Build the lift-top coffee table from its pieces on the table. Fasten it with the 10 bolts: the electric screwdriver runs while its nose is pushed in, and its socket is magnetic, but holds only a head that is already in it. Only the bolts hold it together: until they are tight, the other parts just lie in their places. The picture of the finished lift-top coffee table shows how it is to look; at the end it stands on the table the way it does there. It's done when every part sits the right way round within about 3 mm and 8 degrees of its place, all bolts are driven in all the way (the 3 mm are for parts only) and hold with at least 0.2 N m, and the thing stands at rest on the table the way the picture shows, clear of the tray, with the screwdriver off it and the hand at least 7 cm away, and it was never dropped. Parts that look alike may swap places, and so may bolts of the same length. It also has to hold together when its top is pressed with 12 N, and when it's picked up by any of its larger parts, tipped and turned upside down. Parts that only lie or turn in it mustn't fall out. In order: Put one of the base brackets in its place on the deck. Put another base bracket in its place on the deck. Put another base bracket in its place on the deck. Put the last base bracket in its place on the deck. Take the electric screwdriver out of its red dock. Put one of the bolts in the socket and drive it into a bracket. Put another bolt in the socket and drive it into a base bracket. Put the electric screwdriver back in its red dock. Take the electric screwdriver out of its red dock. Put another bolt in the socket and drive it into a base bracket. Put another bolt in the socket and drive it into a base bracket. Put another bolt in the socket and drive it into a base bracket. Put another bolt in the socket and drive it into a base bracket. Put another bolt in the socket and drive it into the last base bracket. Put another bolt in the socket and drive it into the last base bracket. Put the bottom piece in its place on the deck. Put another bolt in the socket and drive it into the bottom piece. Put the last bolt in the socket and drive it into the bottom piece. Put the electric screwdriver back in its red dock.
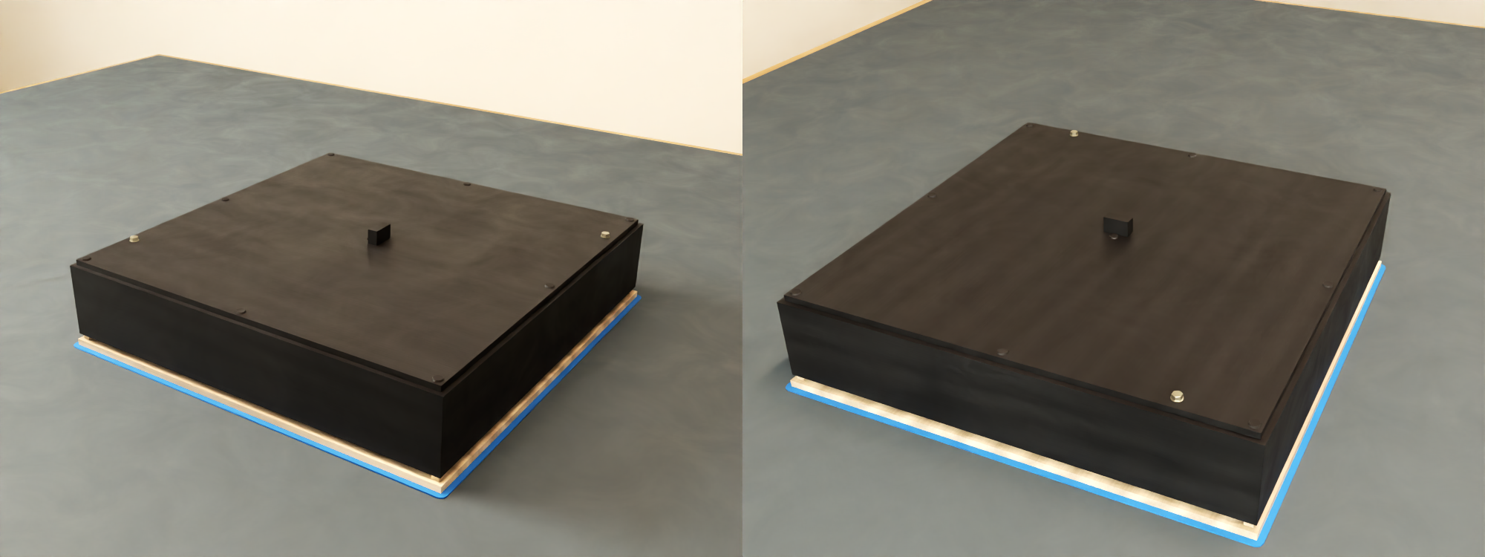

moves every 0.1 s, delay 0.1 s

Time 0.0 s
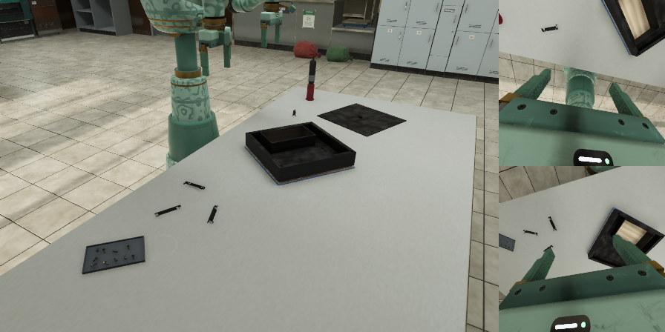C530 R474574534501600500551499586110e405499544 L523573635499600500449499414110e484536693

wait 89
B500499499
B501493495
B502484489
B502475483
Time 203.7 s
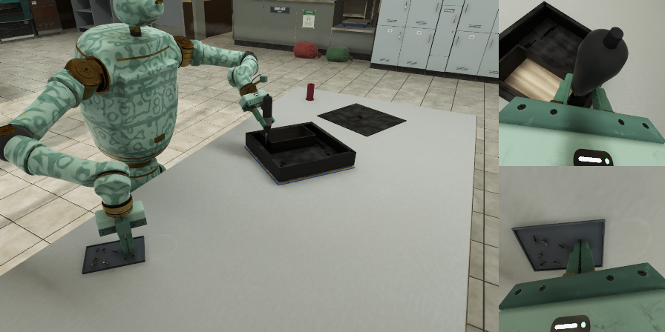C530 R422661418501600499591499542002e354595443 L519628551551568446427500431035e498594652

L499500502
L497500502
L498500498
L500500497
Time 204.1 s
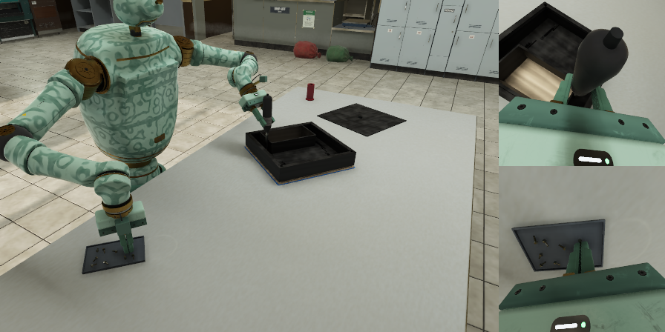C530 R422661418501600499591499542002e354595443 L519628551551567446427500431035e498594653

L502500501
hold
L500500501
L499500499
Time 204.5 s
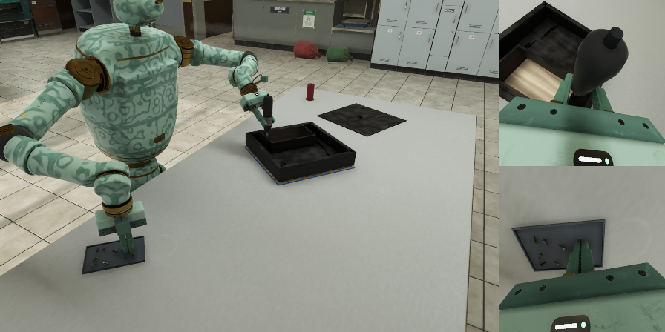C530 R422661418501600499591499542002e354595443 L519628551550567446427499431035e498594653

L499501499
hold
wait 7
L499499500
L500498500
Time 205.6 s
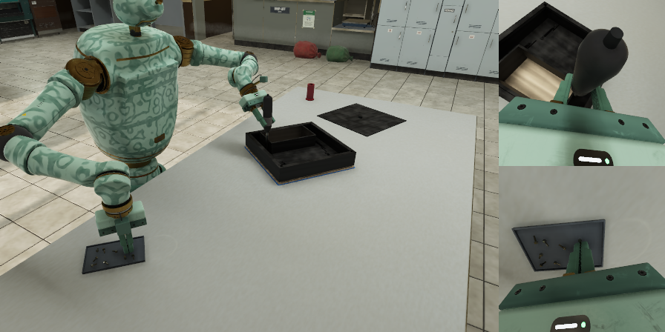C530 R422661418501600499591499542002e354595443 L519628551551567446427500431035e498594653

hold
hold
L499498500
L498498500
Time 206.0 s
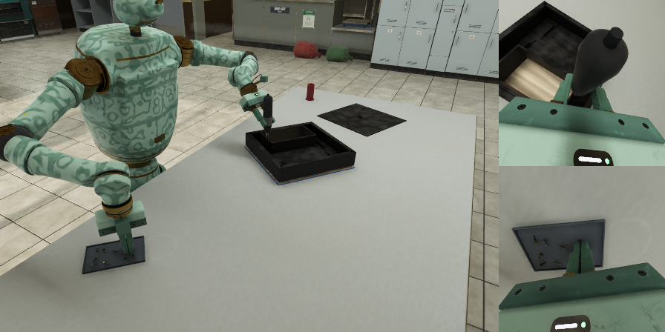C530 R422661418501600499591500542002e354595443 L519628551550568446427499431035e498594653

L499498499
hold
L501499501
L500499502
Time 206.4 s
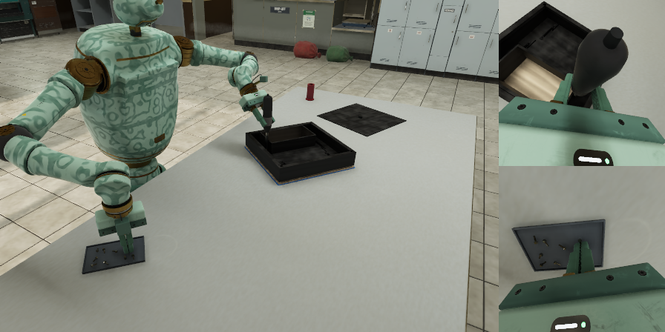C530 R422661418501600499591500542002e354595443 L519628550550568446427499431035e498594652

L498499501
L498499499
L500499498
L501499500
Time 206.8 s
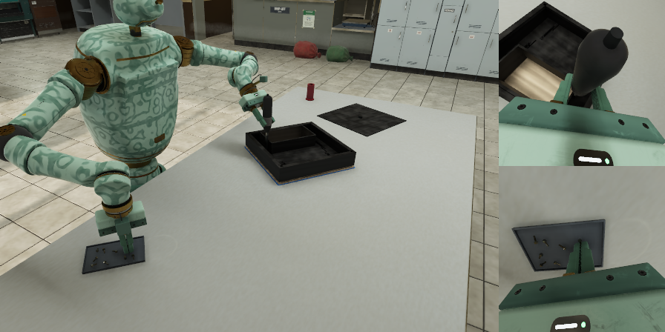C530 R422661418501600499591500542002e354595443 L519628551551567446427500431035e498594652

L500499502
L498499502
L497499499
L499499498
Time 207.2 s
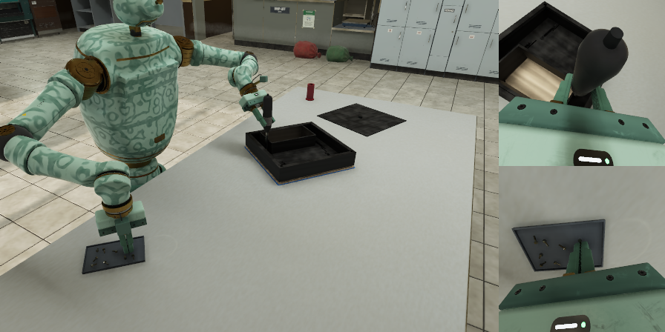C530 R422661418501600499591500542002e354595443 L519628551551567446427500431035e498594653

L502499500
L502499502
L498499502
L497500500
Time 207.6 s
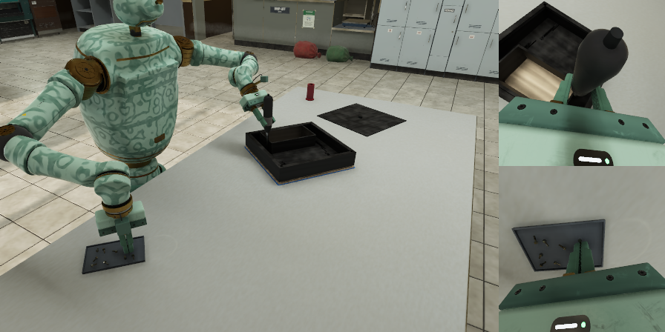C530 R422661418501600499591500542002e354595443 L519628551550567446427499431035e498594653

L499500497
L501500498
L501500502
L500500503
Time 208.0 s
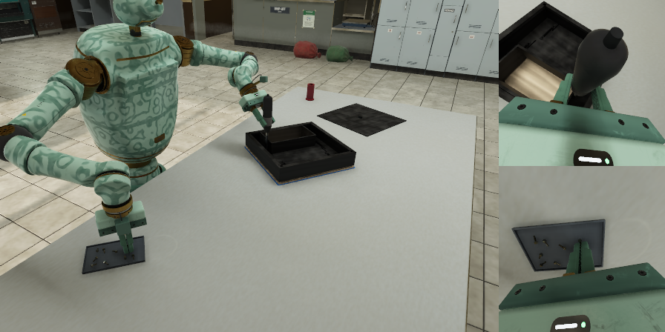C530 R422661418501600499591499542002e354595443 L519628550550568446427500431035e498594652

L497500500
L497500497
L502500498
L504500500
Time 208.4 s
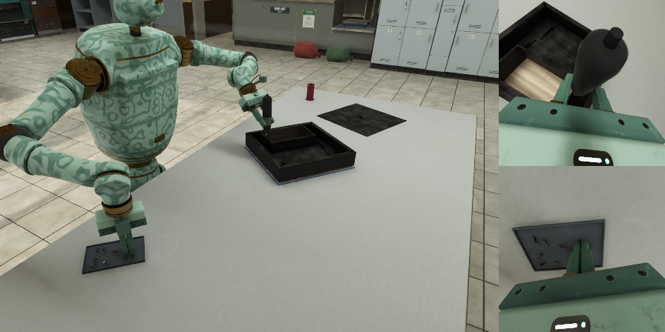C530 R422661418501600499591499542002e354595443 L519628550551567446427500431035e498595652

L501500501
L498501501
hold
hold
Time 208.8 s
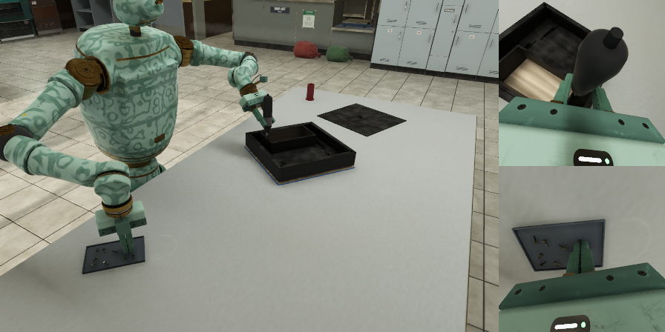C530 R422661418501600499591499542002e354595443 L519628551551567446428500431035e498595653

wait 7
L499499500
L499497500e502495500
L500496500
L500493500
L499492500
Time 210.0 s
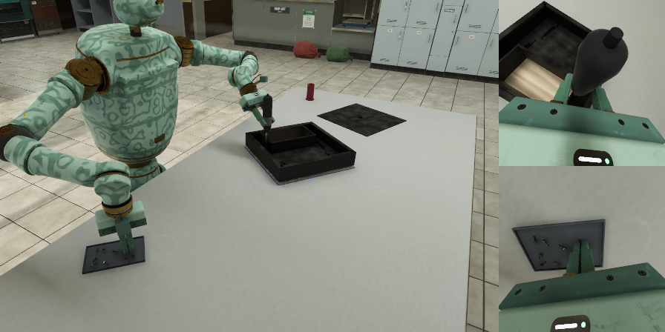C530 R422661418501600499591500542002e354595442 L519628551550568446427499431035e498594652

L499494500
L500496500
L500497500
hold
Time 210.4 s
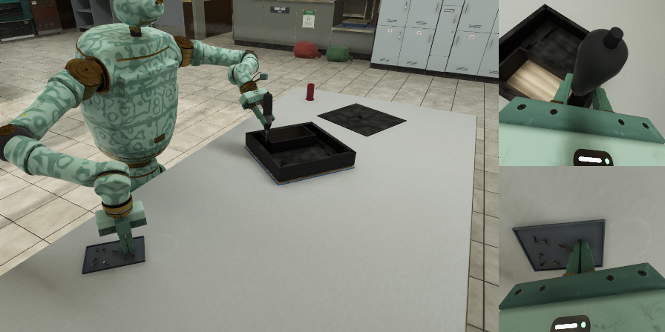C530 R422661418501600499591500542002e354595442 L519626551550568446427499431035e498593652

hold
hold
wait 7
L499500501
L499501501
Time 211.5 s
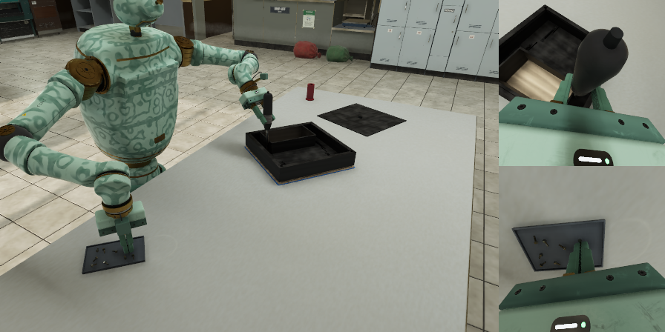C530 R422661418501600499591500542002e354595442 L519626551551568446427499431035e499593652

L499502500
L499503500
L499502500
L500501500
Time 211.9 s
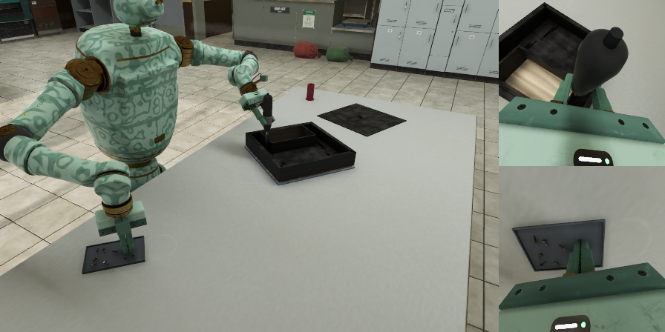C530 R422661418501600499591500542002e354595442 L519628551550568446427499431035e498593652

hold
hold
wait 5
L500499501
hold
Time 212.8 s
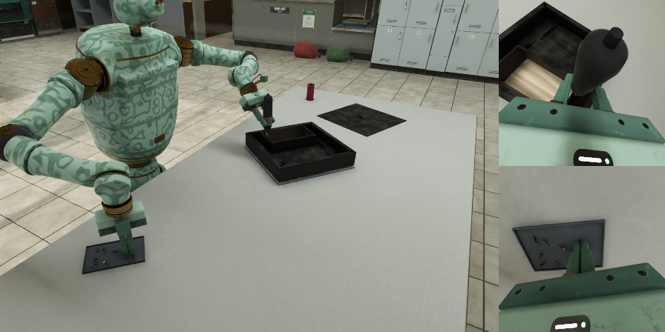C530 R422661418501600499591500542002e354595442 L519628551550568446427499431035e498594652

hold
L498499500
L498499499
L500499498
L501499500
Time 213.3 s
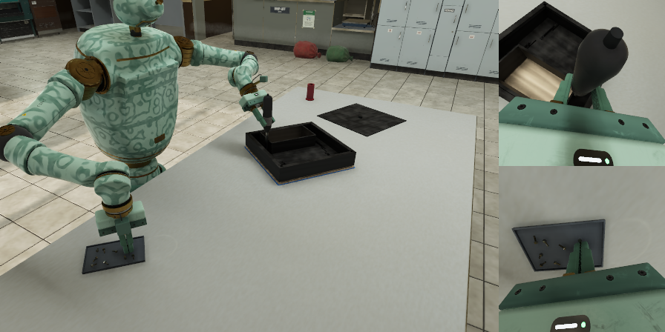C530 R422661418501600499591500542002e354595442 L519628551551567446427499431035e498594652

L500499503
L498499502
L497499499
L499499498
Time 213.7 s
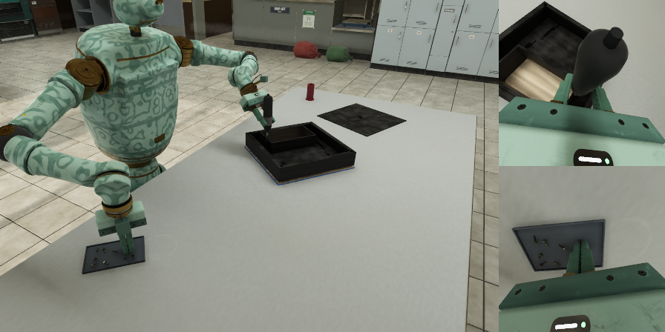C530 R422661418501600499591500542002e354595442 L519628551551567446427499431035e498594653

L502499499
L501499501
L498499503
L497499501
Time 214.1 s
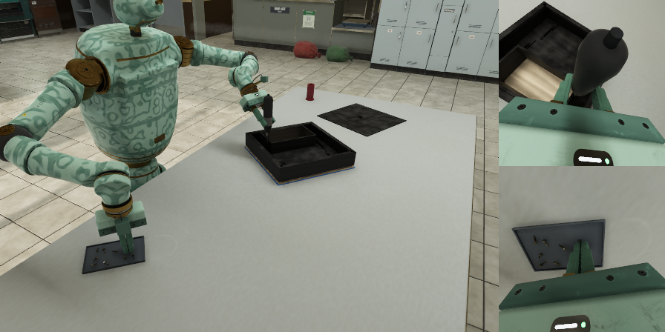C530 R422661418501600499591500542002e354595442 L520628550550567446427499431035e498594652

L499499497
L501499498
L501500502
L500500503
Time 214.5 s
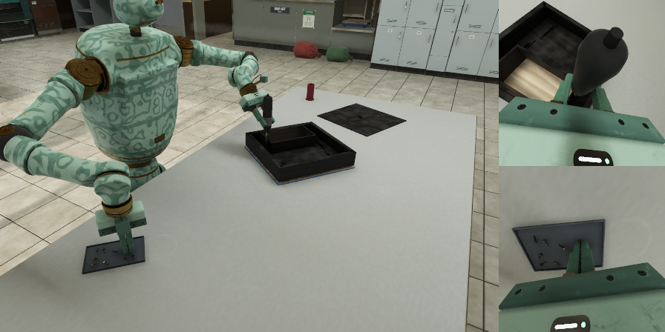C530 R422661418501600499591499542002e354595442 L519628550550568446427500431035e498594652

L496500501
L497500498
L501500497
L503500500
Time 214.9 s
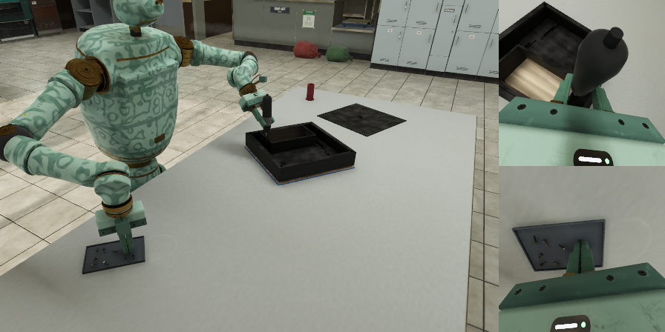C530 R422661418501600499591499542002e354595442 L519628551551567446427500431035e498594652

L500500503
L498500502
L498500497
L500500497
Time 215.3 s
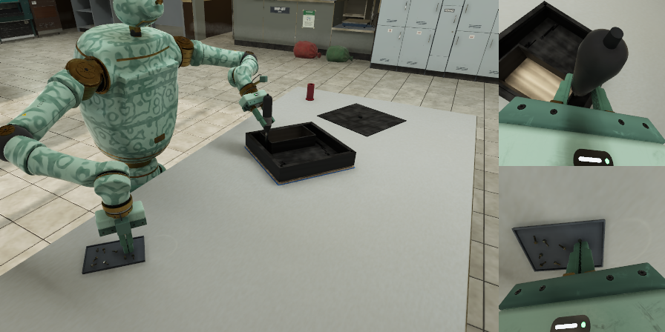C530 R422661418501600499591499542002e354595442 L519628551551567446427499431035e498594653

L503500500
L502500503
L498500503
L497501499
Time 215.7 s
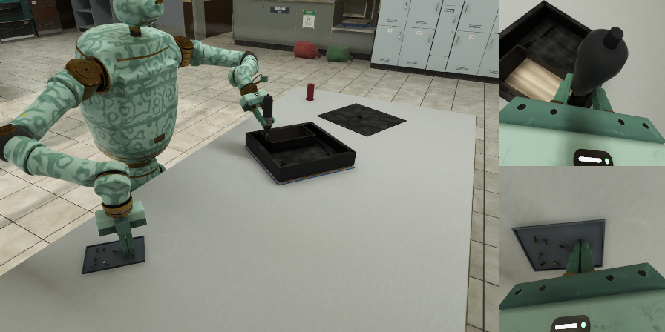C530 R422661418501600499591499542002e354595442 L519628551550568446427499431035e498594653

L500501495
L502500496
L501499500
L500500501
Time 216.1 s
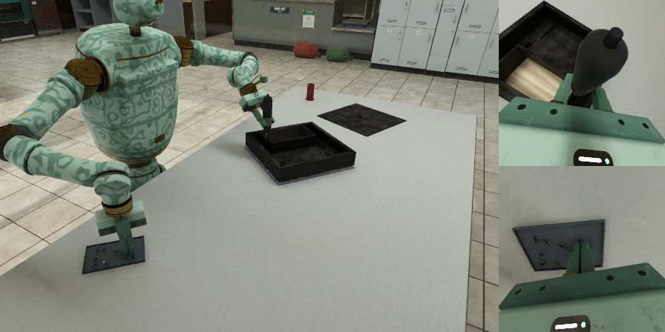C530 R422661418501600499591499542002e354595442 L519629550550568447427500431035e498594652

hold
L500501500
hold
hold
hold
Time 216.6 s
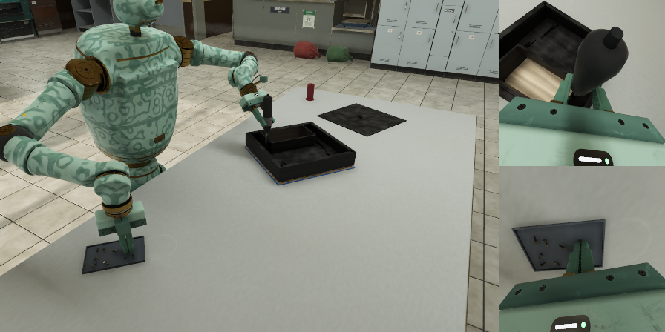C530 R422661418501600499591499542002e354595442 L519629551550567446427499431035e498594653

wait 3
L500500500
L500498500
hold
L501498500
L500498500
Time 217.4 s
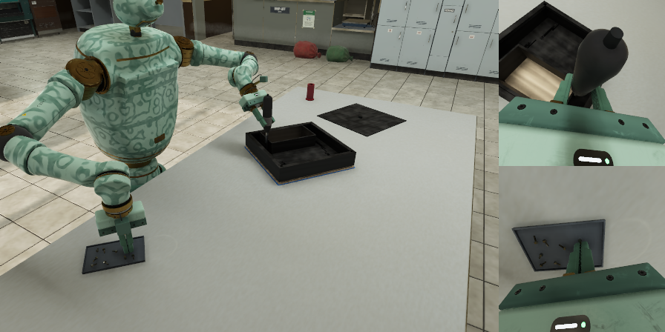C530 R422661418501600499591500542002e354595442 L519628551550568446427499431035e498594653

L498498499
hold
L501499499
L501499500
